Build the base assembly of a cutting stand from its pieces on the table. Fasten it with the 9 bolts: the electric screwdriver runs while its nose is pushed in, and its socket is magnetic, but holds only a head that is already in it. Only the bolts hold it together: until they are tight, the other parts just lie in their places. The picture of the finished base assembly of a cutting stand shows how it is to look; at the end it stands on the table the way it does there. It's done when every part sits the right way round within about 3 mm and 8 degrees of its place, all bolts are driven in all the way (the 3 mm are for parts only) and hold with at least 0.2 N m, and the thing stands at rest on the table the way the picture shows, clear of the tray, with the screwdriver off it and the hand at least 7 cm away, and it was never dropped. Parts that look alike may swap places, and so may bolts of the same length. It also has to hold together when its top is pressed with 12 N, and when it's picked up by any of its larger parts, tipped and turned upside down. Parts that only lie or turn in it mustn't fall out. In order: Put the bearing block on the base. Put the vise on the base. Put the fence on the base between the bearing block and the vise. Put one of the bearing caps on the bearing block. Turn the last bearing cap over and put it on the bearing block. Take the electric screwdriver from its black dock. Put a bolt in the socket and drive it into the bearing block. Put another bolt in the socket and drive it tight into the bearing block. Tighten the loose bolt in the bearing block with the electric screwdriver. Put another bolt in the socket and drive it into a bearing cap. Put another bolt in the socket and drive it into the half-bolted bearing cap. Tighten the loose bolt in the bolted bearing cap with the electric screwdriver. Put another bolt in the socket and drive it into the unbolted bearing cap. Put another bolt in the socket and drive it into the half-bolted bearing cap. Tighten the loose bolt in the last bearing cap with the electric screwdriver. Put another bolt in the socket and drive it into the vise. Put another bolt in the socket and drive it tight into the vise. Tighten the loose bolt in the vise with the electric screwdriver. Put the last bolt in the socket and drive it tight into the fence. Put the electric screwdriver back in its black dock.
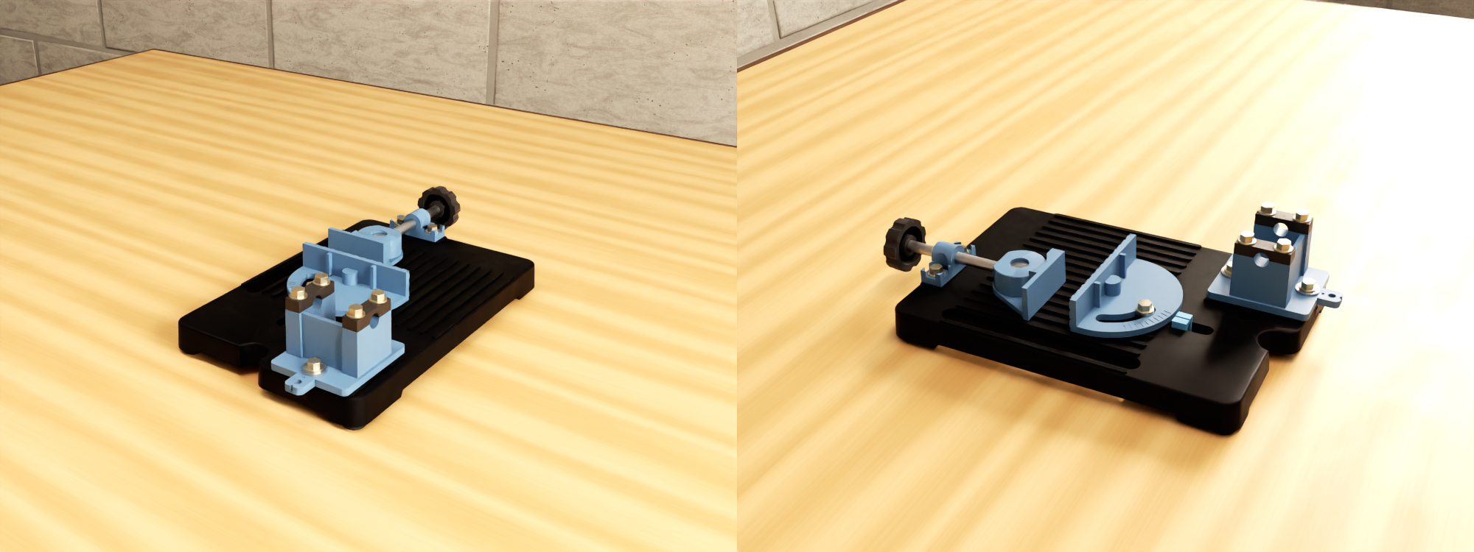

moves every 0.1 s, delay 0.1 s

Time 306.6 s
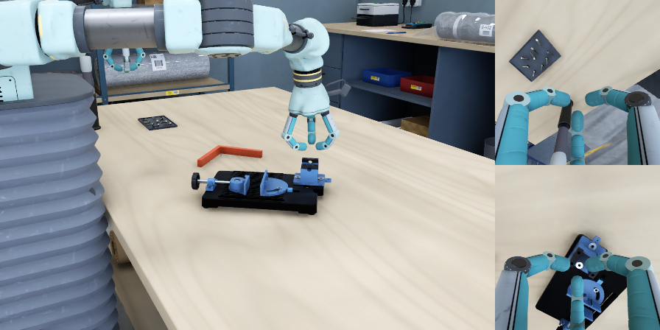C521 R540588509510599511486513402024t500480633i517510632m483510632e495517444 L413564620500600500531500405024t500520633i517490632m483490633e344518628

hold
hold
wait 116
L499498499
L499495499
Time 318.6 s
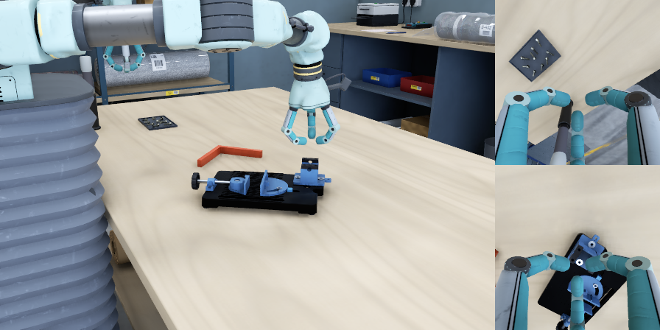C521 R540586509510599511486513402024t500480633i517510632m483510632e495516444 L413564620500600500531500405024t500520633i517490632m483490633e344518628

L499490498
L499480498
L499470498
L500460499
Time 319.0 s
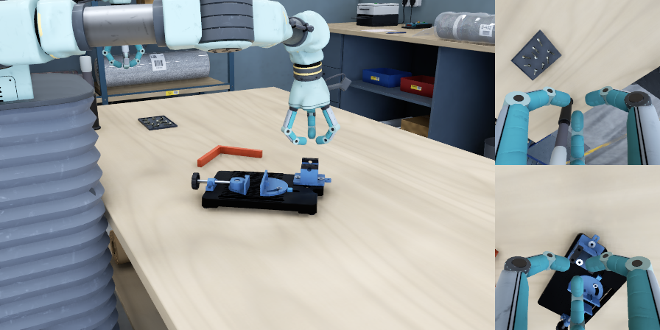C521 R540586509510599511486513402024t500480633i517510632m483510632e495516444 L413560620500600500531500405024t500520633i517490632m483490633e344517628

L500456499
L500458499
L499466498
L499478498
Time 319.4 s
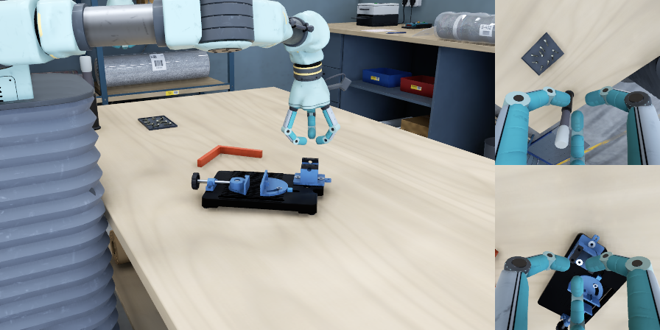C521 R540586509510599511486513402024t500480633i517510632m483510632e495516444 L413545620500600500531500405024t500520633i517490632m483490633e346511628

L499488498
L500495499
hold
hold
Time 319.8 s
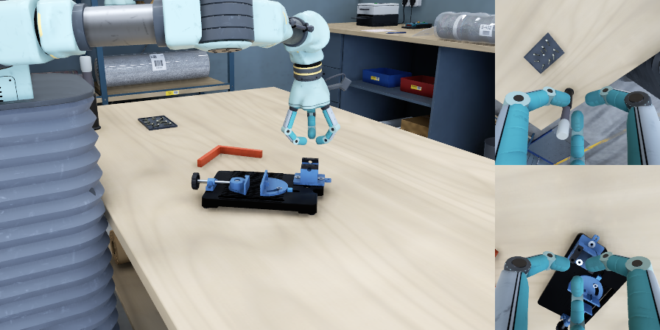C521 R540586509510599511486513402024t500480633i517510632m483510632e495516444 L413541620500600500531500405024t500520633i517490632m483490633e347508627

hold
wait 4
B500501500
B500505500
B500513500
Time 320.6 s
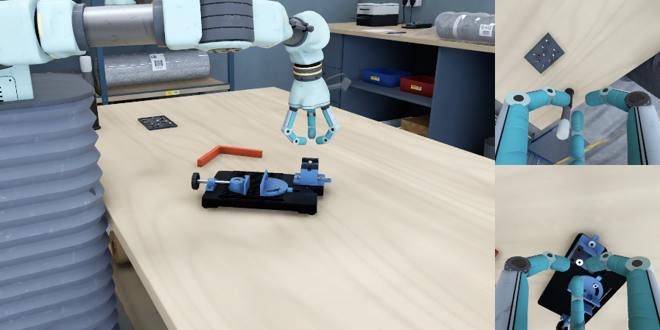C521 R540586509510599511486513402024t500480633i517510632m483510632e494516444 L413541620500600500531500405024t500520633i517490632m483490633e347508628

B500523500
B500532500
B500539500
B500546500
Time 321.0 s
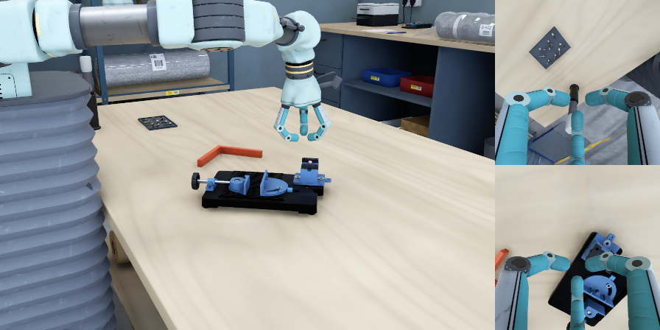C521 R535586519510599512486513402024t500480633i517510632m483510632e490516452 L408541629500600500531500405024t500520633i517490632m483490633e343508635

R499498500 B499553500
B499558500
B500561499
B500563499
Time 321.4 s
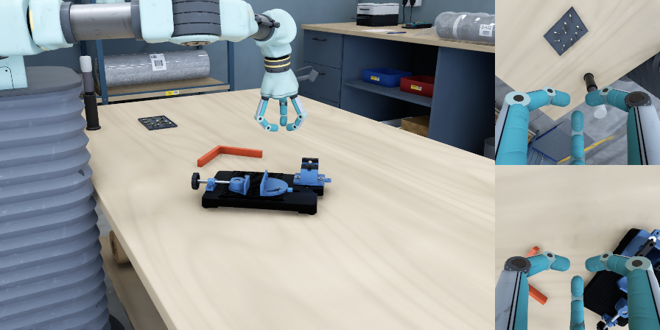C521 R524586539510599512486513402024t500480633i517510632m483510632e480516472 L397541650500600500531500405024t500520633i517490632m483490633e333508655

L499499500 B500565500
B500565500
B500564500
B499561500
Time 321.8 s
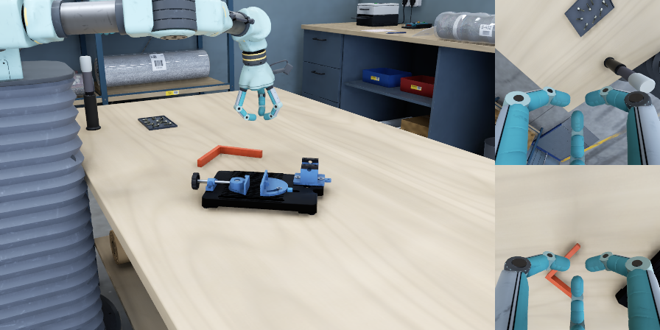C521 R511585565510599511485513402024t500480633i517510632m483510632e467516496 L384541676500600500530500405024t500520633i517490632m483490633e320507680

B499557500
B500552500
B500546500
B500539500
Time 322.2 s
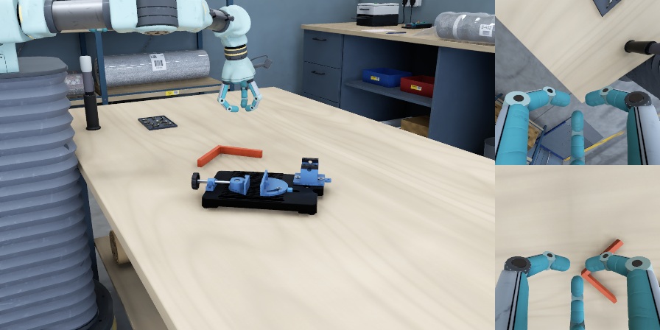C521 R500585586510599511486513402024t500480633i517510632m483510632e455516518 L372541697500600500530500405024t500520633i517490632m483490633e309507702

B500531500
B500522500
B500513500
hold
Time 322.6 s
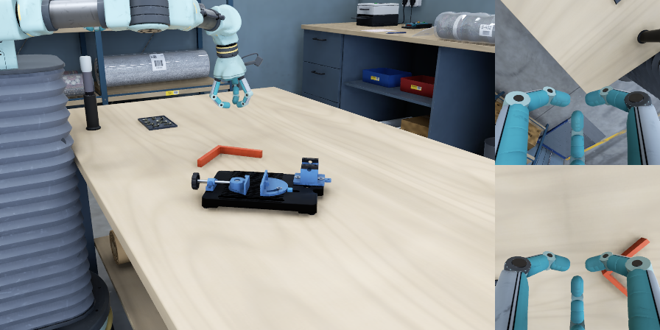C521 R494585597510599511486512402024t500480633i517510632m483510632e449516531 L367541708500600500530500405024t500520633i517490632m483490633e302507715

hold
hold
hold
hold
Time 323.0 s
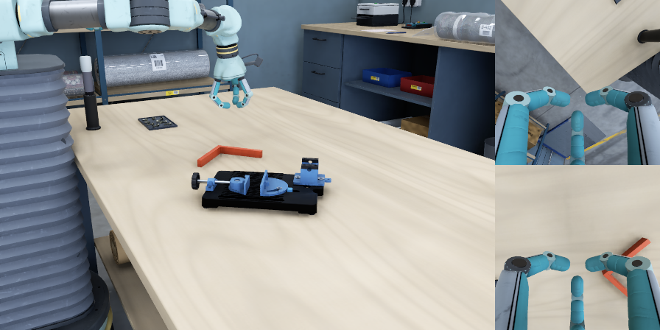C521 R494586596510599512485513402024t500480633i517510632m483510632e448516532 L367541707500600500530500405024t500520633i517490632m483490633e302507716

hold
hold
hold
hold
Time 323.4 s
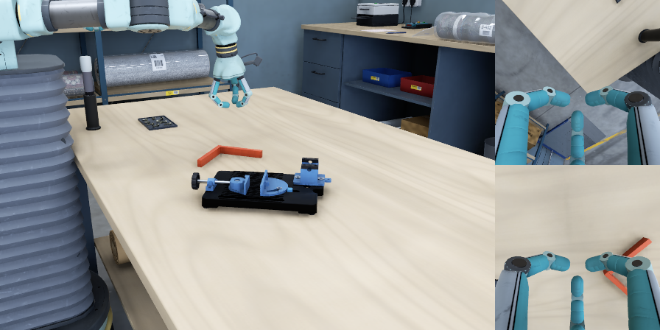C521 R494585597510599511486513402024t500480633i517510632m483510632e448516532 L367541708500600500530500405024t500520633i517490632m483490633e302508716

hold
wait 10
Ri500500501m500501501
Rt500492507i507504507m493505507
Rt500474514i525514515m475515515
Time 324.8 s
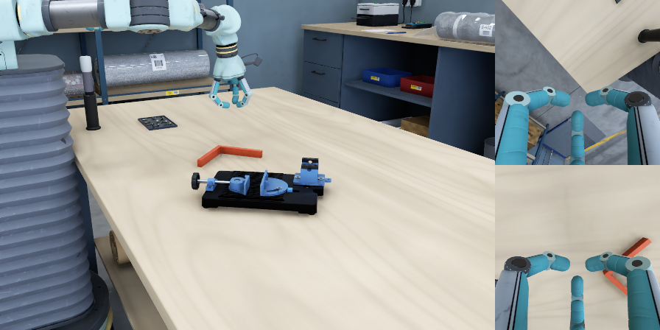C521 R494585597510599511485513402027t500479634i519511634m482511634e449516532 L367541708500600500530500405024t500520633i517490632m483490633e302507716

Rt500454515i542524515m458524515
Rt500449507i542524508m458524508
Ri533519500m467519500
Rt500480497
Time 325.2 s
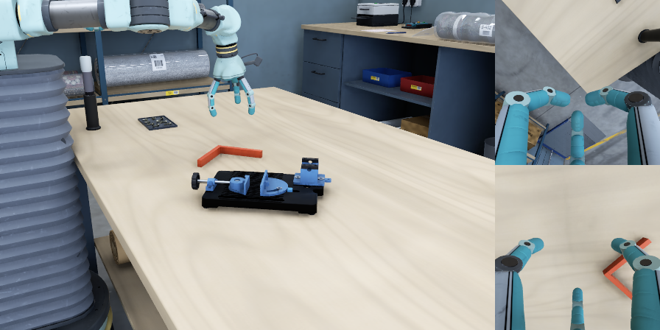C521 R494585597510599511485513402121t500430649i559534649m441534649e449516532 L367541708500600500530500405024t500520633i517490632m483490633e302507716

Rm492504498
Ri502501499m498501499
hold
hold
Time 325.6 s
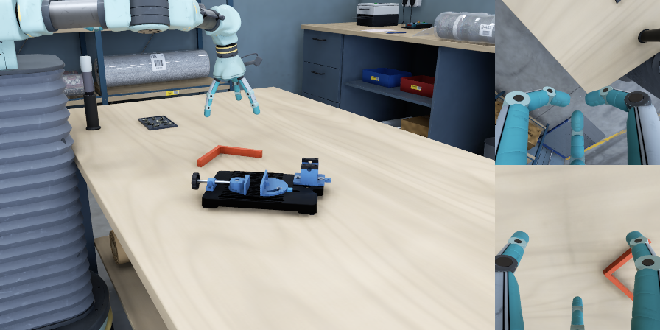C521 R494585597510599511486513402142t500418647i571541647m429541647e449516532 L367541708500600500530500405024t500520633i517490632m483490633e302507716

R499494499 L499494499
R499487499e500490504 L499487499e503488500
R499477499e500480504 L500477498e503478500
R499470499e500472504 L500469498e503470501
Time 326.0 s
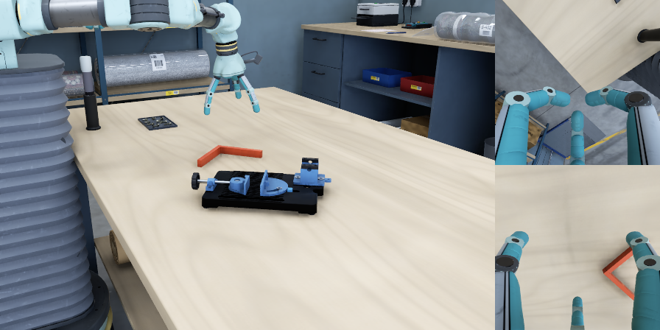C521 R494583597510599511485513402142t500418646i571541647m429541647e448515532 L367539708500600500530500405024t500520633i517490632m483490633e302506715

R499467498e500470504 L499467498e503468501
R499468498e500471504 L499468499e503469501
R499472499e500474504 L499472499e503472501
R499480499 L500479499
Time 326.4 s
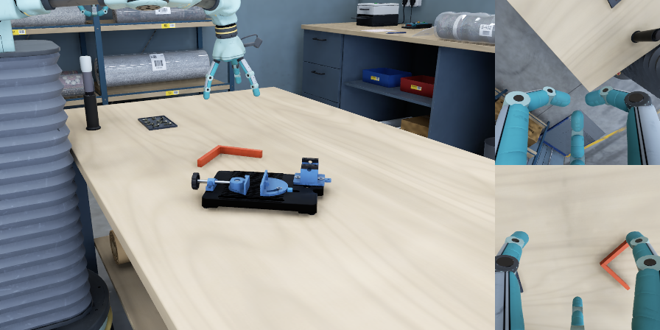C521 R494571597510599511486513402142t500418646i571541647m429541647e448503532 L367527708500600500530500405024t500520633i517490632m483490633e302495715

R499489499 L500488498
hold
hold
hold
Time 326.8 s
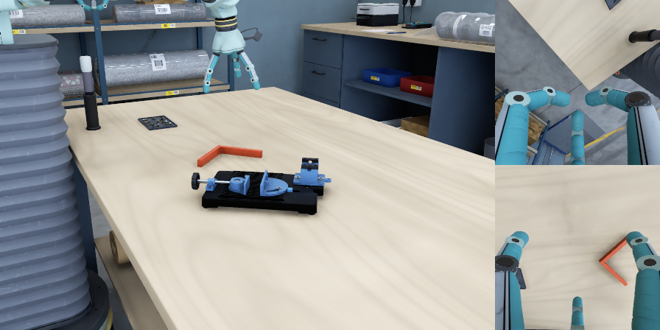C521 R494568597510599511486513402142t500418646i571541647m429541647e448499532 L367524708500600500530500405024t500520633i517490632m483490633e302490715

L499498499
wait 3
R498498499t500509500i493496500m507496500
R496497499t500513500i490494500m510494500
R490492501t500512500i490494500m509495500
